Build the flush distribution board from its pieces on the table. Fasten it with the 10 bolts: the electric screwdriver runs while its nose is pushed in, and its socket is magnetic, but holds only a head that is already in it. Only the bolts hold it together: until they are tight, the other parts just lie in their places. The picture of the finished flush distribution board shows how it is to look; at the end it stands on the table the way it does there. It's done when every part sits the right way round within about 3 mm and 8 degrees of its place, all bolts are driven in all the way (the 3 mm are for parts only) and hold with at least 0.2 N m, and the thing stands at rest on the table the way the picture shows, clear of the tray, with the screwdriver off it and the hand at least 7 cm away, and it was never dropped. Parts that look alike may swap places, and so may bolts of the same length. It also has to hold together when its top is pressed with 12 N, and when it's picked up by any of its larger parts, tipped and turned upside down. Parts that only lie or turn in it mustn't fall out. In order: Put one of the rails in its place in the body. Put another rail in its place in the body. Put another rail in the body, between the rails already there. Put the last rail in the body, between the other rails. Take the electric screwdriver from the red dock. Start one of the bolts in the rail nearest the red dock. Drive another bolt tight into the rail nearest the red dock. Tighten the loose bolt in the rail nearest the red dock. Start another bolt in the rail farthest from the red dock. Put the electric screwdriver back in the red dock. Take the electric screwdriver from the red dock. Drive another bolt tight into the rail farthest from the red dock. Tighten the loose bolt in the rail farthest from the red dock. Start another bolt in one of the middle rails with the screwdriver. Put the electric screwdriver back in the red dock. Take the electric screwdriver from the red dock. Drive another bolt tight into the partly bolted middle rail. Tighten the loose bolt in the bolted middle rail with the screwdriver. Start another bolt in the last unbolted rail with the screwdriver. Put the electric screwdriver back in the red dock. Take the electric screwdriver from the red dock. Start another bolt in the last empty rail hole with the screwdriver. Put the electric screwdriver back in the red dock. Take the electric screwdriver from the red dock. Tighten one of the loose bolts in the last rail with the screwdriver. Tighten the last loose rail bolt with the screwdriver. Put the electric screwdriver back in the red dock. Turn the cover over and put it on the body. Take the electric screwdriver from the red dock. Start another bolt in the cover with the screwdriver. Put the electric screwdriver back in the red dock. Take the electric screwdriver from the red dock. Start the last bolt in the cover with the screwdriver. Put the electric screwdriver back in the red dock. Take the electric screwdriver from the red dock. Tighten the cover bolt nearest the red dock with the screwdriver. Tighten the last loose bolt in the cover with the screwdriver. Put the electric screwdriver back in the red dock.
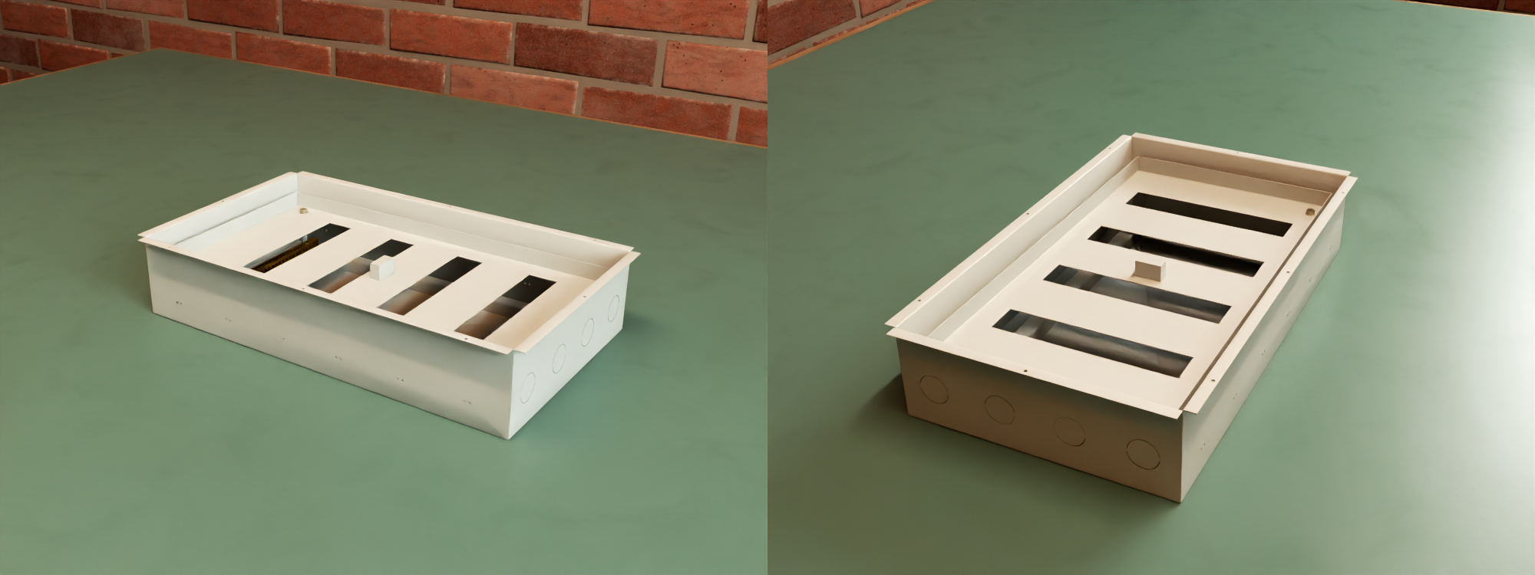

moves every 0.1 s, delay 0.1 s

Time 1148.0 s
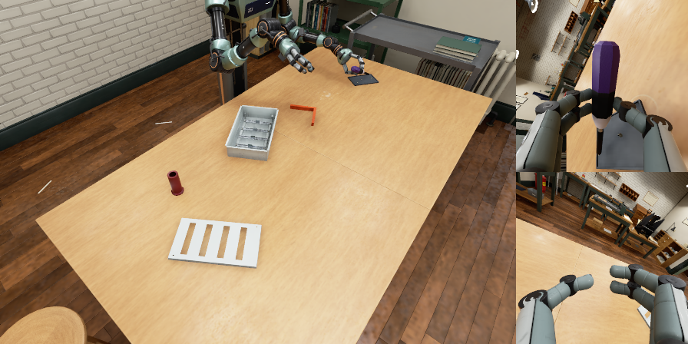C546 R545628498560535428446452431020t500481629i512518631m488518631e458656575 L636699635555532423446584496024t500522645i512481646m488480646e543678732

L500491500
L500485500500500499500
L500480500
L499479500
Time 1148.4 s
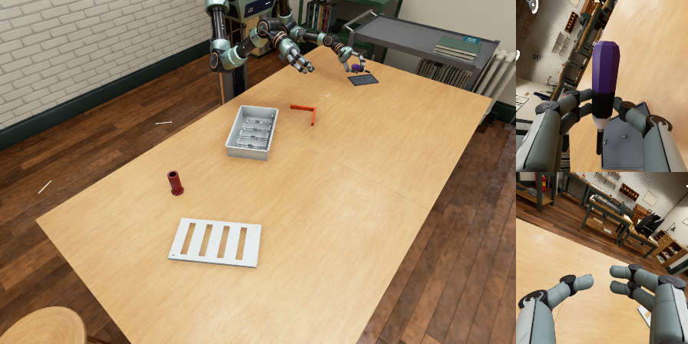C546 R545628498560535428446452431020t500481629i512518631m488518631e458656575 L636694634555531423446584496024t500522645i512481646m488480646e543678732

L498482501
L498487502499499501500
hold
hold
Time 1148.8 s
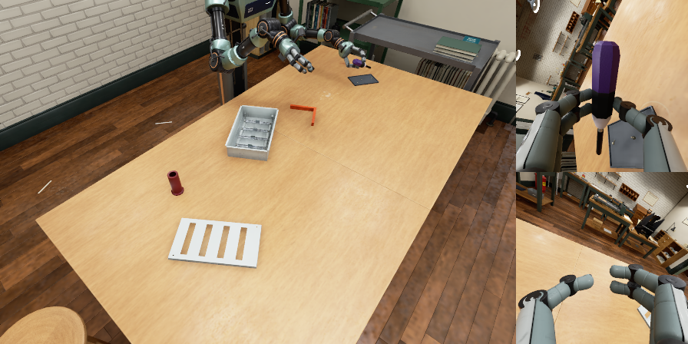C546 R545628498560535428446452431020t500481629i512518631m488518631e458656575 L636688634556531423446584495024t500522645i512481646m488480646e544678733

Lm500516494
hold
hold
L499498501
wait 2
B500499500
B499494500
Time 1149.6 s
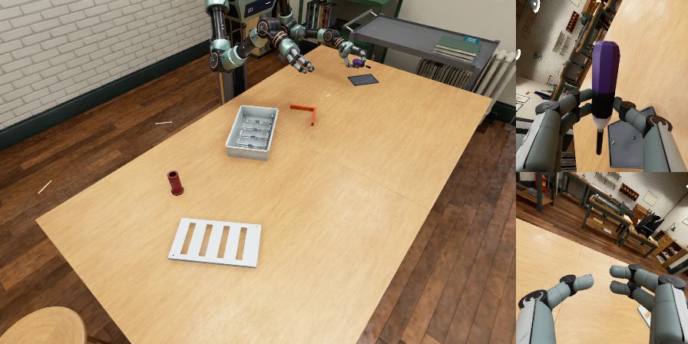C546 R545628498560535428446452431020t500481629i512518631m488518631e458656575 L636688634556531423446584495024t500522645i512481646m488480646e544678733

B497487500
B496480500
B495473500
B493465500
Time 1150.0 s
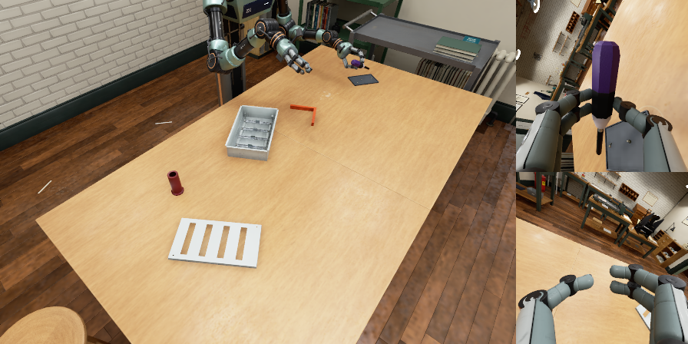C546 R541628495560535428446451431020t500481629i512518631m488518631e454656572 L633689632556531423445584495024t500522645i512481646m488480646e540678730

B492459500
B491453500
B490448500
B488444500
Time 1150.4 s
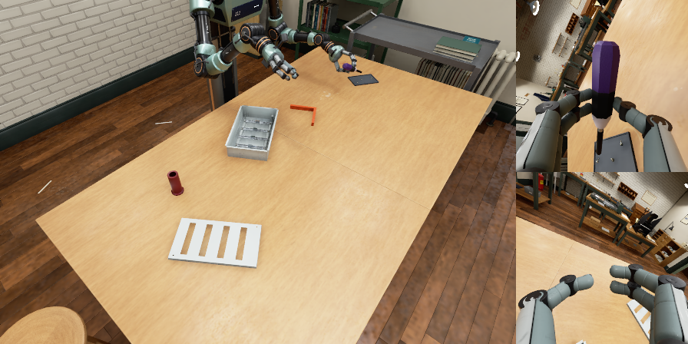C546 R527628484560535428446452431020t500481629i512518631m488518631e440656561 L618689621556531423445584495024t500522645i512481646m488480646e526678718

B487439500
B487436500
B487434500
B487431500
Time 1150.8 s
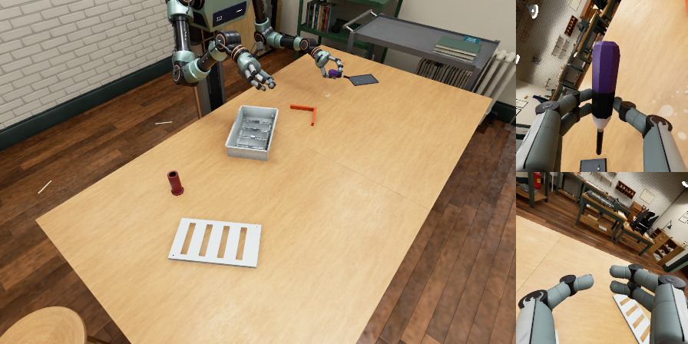C546 R505628467560535428446452431020t500481629i512518631m488518631e418656544 L597688604556531423446584495024t500522645i512481646m488480646e505678702

B487431500
B487432500
B486432500
B486433500
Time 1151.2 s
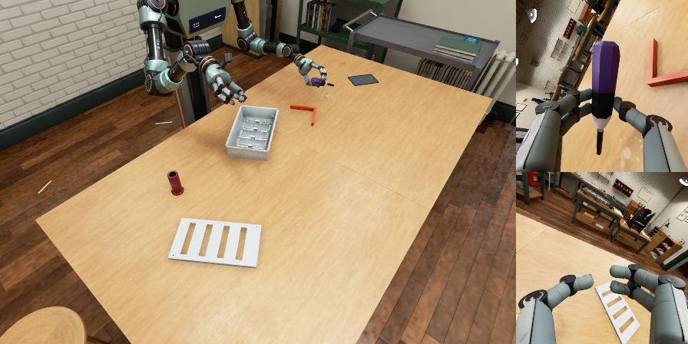C546 R481628448560535428446452431020t500481629i512518631m488518631e394656525 L572688585556532423446584495024t500522645i512481646m488480646e480678683

B487435500
B488438500
B489443500
B490447500
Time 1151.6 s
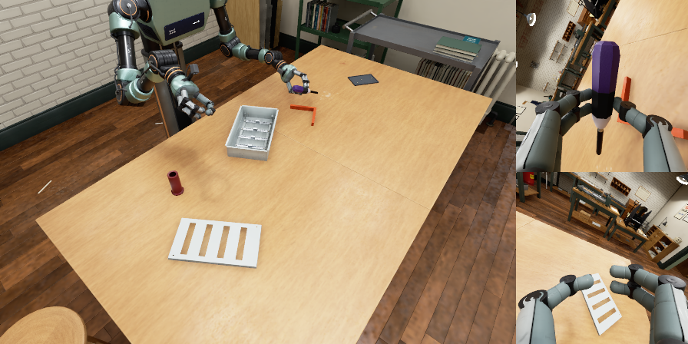C546 R458628430560535428446452431020t500481629i512518631m488518631e371656507 L549688567556531423446584495024t500522645i512481646m488480646e457678665

B490452500
B491458500
B493465500
B495471500
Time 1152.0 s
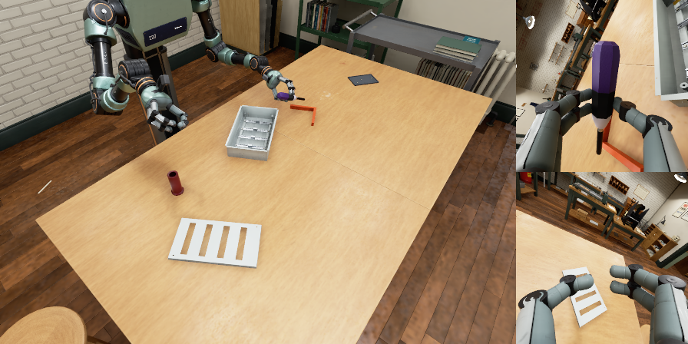C546 R440628416560535428446452431020t500481629i512518631m488518631e354656494 L532688553556532423446584495024t500522645i512481646m488480646e440678652

B496479500
B497486500
B499494500
hold
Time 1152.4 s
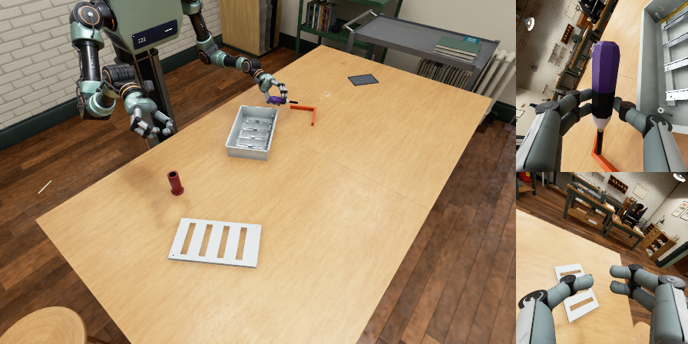C546 R432629410560535428446452431020t500481629i512518631m488518631e346656488 L524688547556532423446584495024t500522645i512481646m488480646e432678645

hold
hold
hold
hold
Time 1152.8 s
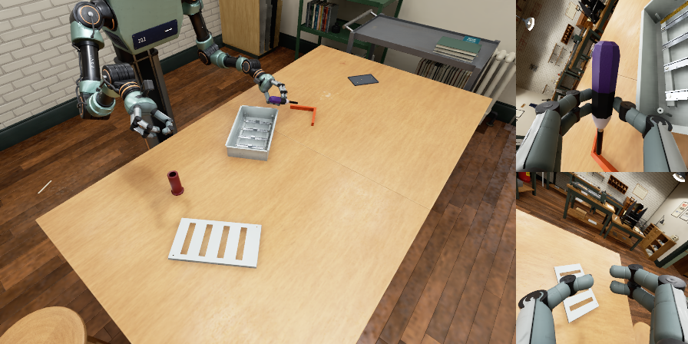C546 R433628410560535428446452431020t500481629i512518631m488518631e346656488 L524689547556531423446584495024t500522645i512481646m488480646e432678645

hold
hold
hold
hold
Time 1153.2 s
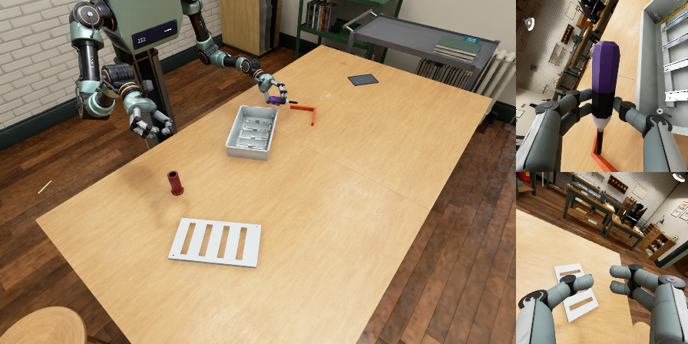C546 R433628410560535428446452431020t500481629i512518631m488518631e346656488 L524688547556531423446584495024t500522645i512481646m488480646e432678645

hold
hold
hold
hold
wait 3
